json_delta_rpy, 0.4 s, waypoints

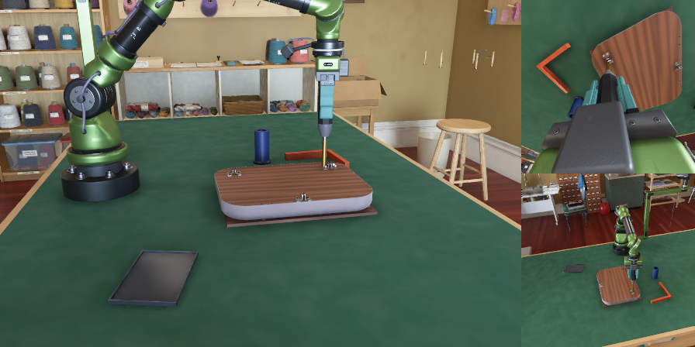R 512 -66 172, 0 0 -100, -25 -97 0, 32. Camera 200 -1078 375, 15 94 -32, 99 -16 -1

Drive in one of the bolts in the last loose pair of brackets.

{"arm": {"position": {"x": 0.0, "y": 0.0, "z": 2.0}, "rotation": {"roll": 0.0, "pitch": 0.2, "yaw": 0.1}, "grip": 0.01}}
